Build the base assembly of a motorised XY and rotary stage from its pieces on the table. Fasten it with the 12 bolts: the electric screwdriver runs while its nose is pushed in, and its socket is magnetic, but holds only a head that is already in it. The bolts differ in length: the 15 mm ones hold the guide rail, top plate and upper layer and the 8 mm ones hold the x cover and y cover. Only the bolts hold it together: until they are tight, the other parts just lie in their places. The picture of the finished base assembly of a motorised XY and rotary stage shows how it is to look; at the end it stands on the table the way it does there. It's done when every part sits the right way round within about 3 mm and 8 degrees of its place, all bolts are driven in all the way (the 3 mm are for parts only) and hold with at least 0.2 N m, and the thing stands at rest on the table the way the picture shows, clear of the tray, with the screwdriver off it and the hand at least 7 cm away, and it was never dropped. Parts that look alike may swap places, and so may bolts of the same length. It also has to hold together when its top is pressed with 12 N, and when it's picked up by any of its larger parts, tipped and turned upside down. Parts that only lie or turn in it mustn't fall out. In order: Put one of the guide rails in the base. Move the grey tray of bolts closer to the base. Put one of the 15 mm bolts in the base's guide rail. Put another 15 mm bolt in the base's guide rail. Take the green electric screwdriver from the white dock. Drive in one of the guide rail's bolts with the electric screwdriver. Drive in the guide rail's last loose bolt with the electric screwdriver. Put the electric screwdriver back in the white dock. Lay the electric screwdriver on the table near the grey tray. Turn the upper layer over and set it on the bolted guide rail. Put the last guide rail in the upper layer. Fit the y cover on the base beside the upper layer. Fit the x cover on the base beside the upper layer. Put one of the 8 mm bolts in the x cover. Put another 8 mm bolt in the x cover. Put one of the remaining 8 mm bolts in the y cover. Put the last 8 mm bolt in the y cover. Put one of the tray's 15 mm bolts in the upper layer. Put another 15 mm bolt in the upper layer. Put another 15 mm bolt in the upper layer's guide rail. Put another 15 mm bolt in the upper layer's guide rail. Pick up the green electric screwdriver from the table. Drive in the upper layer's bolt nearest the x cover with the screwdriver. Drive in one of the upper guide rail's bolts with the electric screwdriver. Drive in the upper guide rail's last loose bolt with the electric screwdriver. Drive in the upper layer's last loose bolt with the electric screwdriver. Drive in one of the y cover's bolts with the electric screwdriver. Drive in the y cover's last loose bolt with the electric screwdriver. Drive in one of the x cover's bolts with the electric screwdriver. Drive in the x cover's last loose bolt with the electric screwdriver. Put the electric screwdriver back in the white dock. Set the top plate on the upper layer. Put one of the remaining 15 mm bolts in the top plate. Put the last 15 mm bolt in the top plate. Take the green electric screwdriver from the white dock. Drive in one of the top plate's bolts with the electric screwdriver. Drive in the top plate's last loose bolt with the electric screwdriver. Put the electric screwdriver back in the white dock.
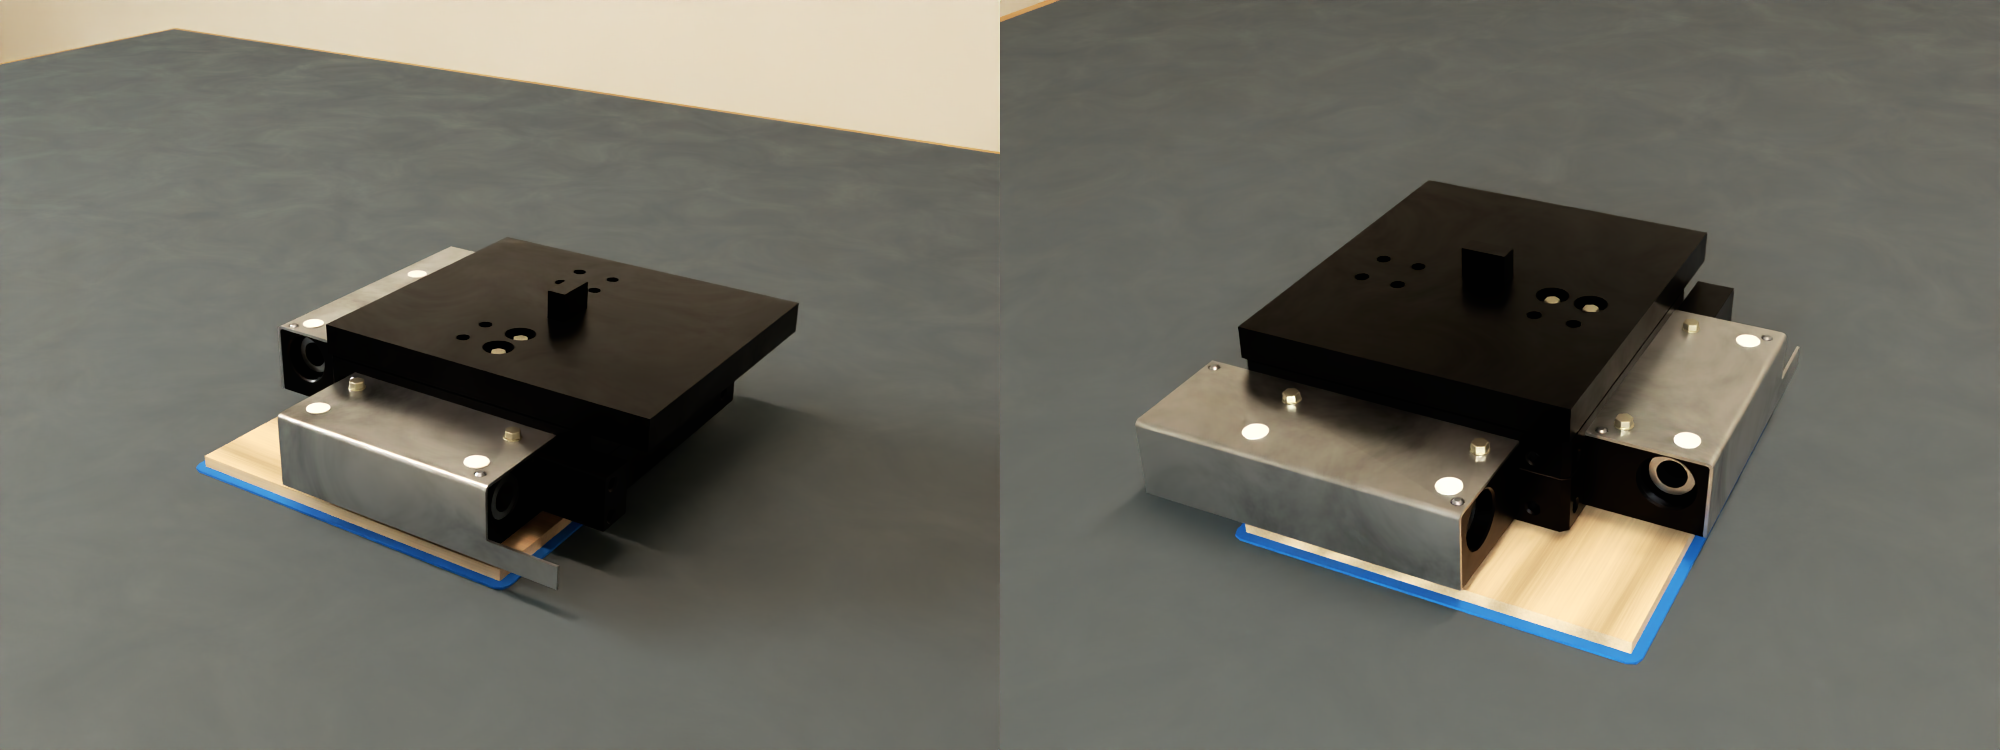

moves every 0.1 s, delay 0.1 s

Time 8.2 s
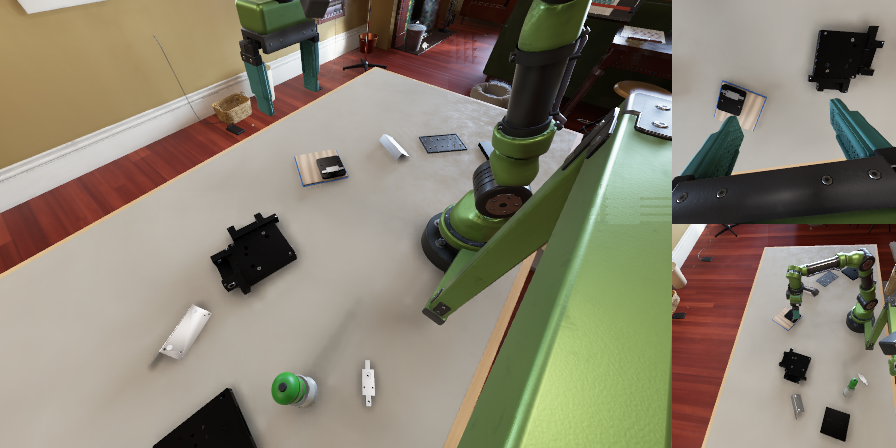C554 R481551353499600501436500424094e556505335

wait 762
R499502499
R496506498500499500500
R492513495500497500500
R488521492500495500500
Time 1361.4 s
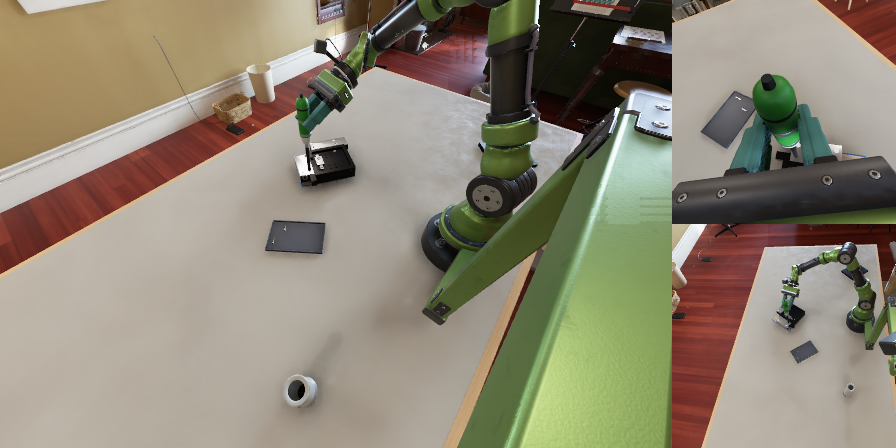C554 R480584388430556456446500584031e556511359

hold
hold
hold
hold
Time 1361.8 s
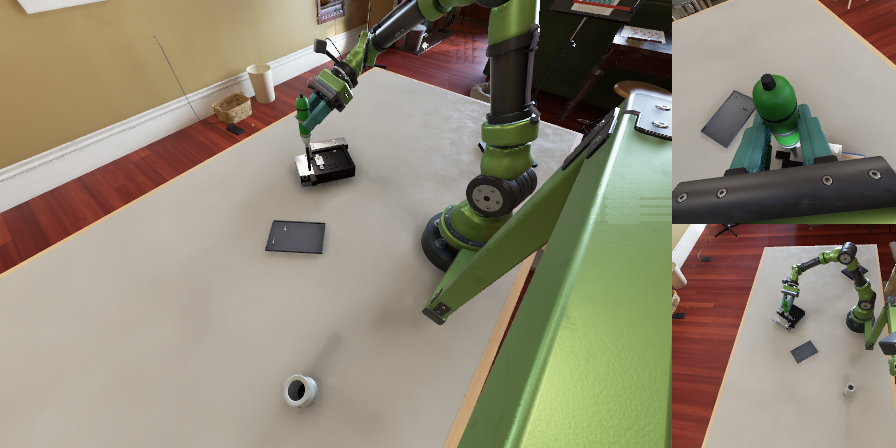C554 R480584388430556456446500584031e556511358

hold
hold
hold
hold
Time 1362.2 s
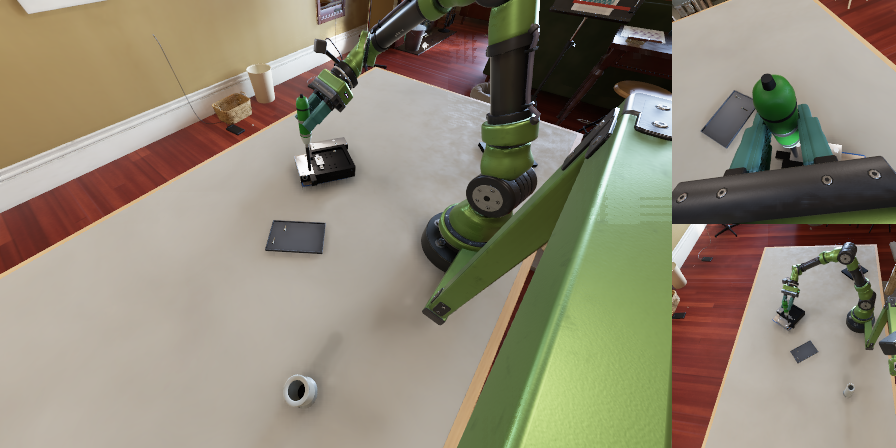C554 R480584388430556456446500584031e556511358

hold
hold
hold
hold
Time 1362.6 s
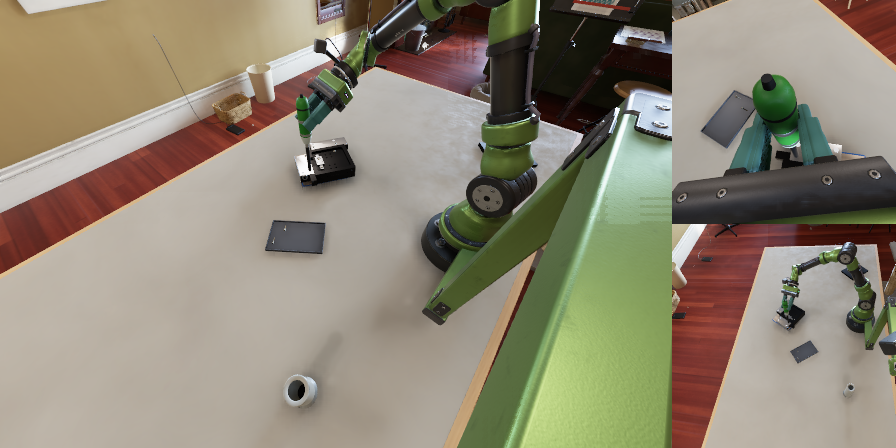C554 R480584388430556456446500584031e556511358

hold
hold
hold
hold
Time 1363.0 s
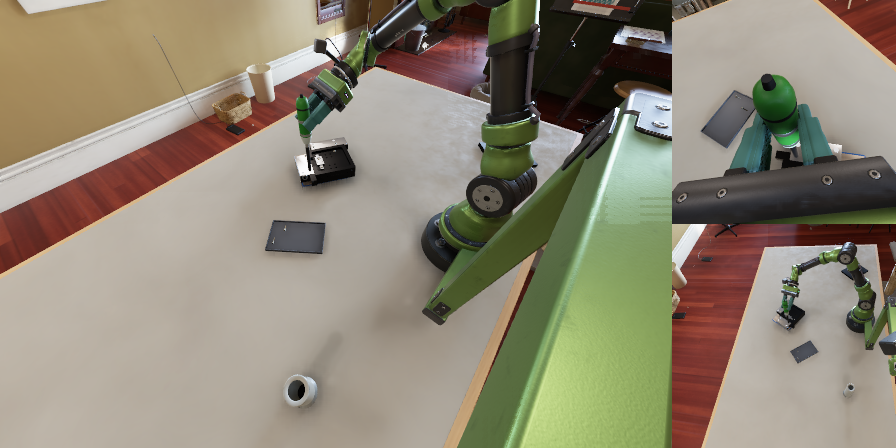C554 R480584388430556456446500584031e556511358

hold
hold
hold
hold
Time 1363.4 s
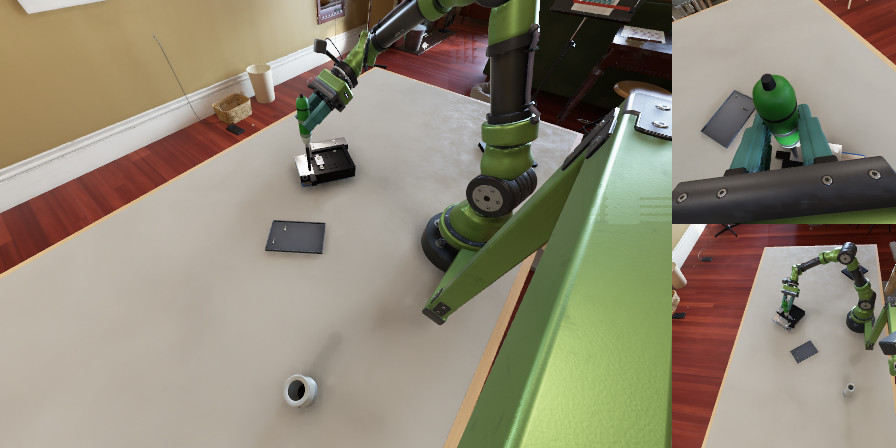C554 R480584388430556456446500584031e556511358

hold
hold
hold
hold
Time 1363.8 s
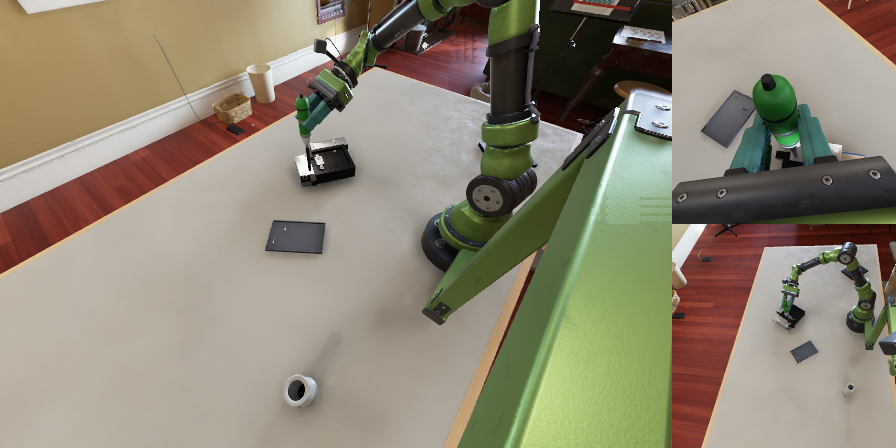C554 R480584388430556456446500584031e556511358

hold
hold
hold
hold
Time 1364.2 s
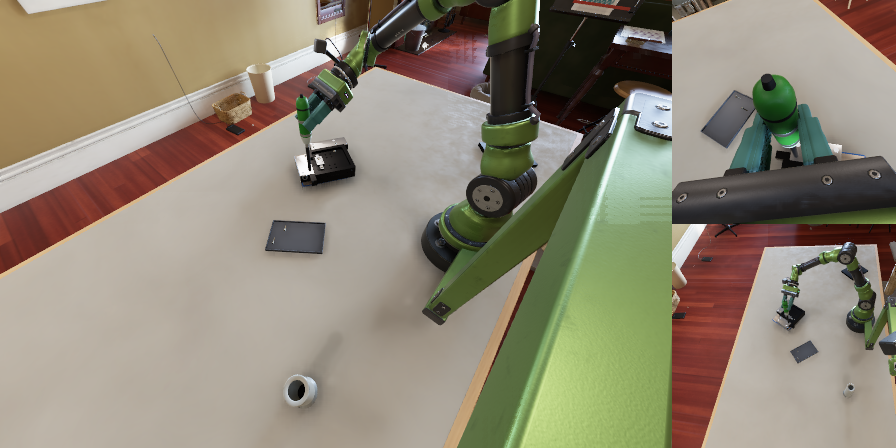C554 R480584388430556456446500584031e556511358

hold
hold
hold
hold
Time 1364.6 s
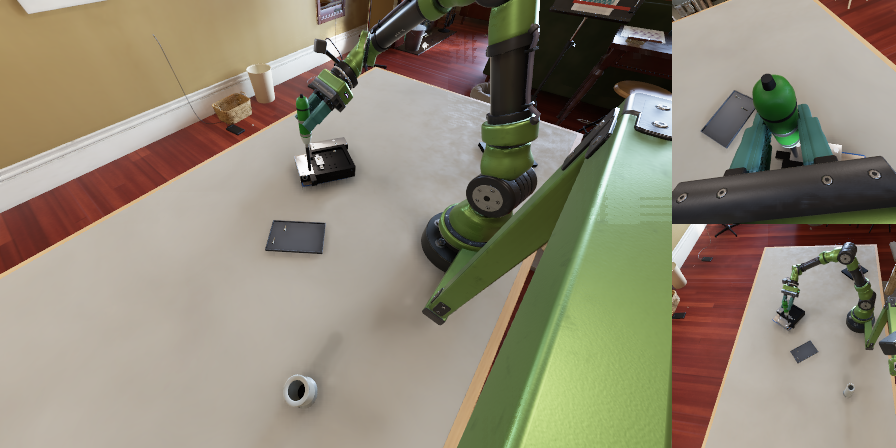C554 R480584388430556456446500584031e556511358

hold
hold
hold
hold
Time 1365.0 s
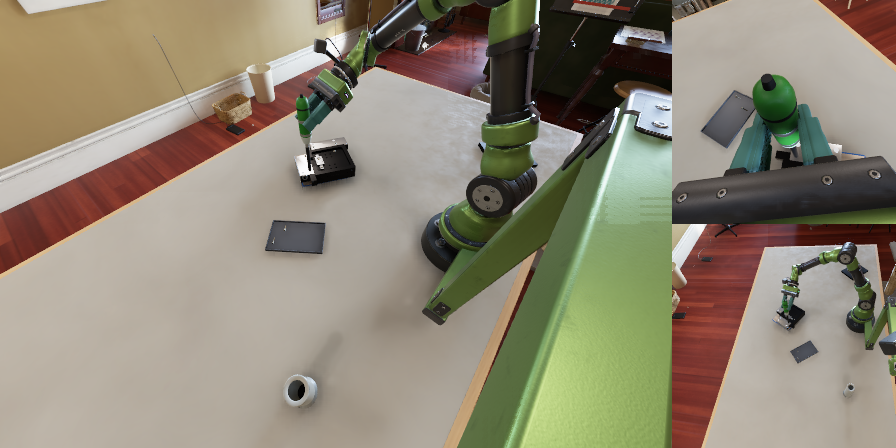C554 R480584388430556456446500584031e556511358

hold
hold
hold
hold
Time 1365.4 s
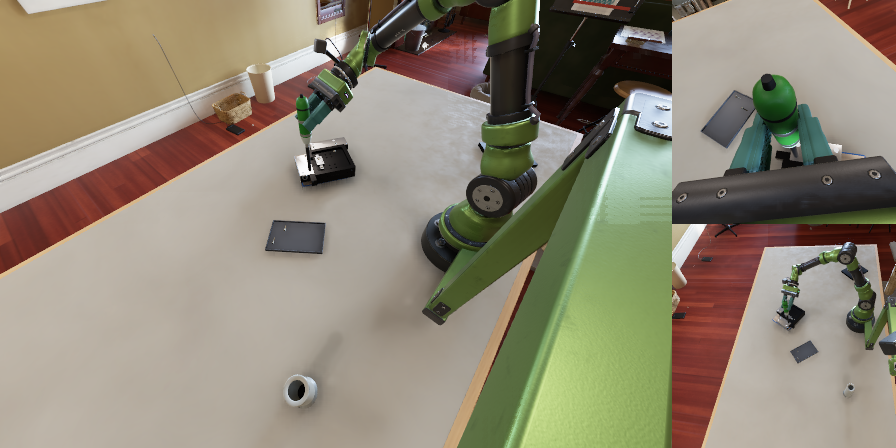C554 R480584388430556456446500584031e556511358

hold
hold
hold
hold
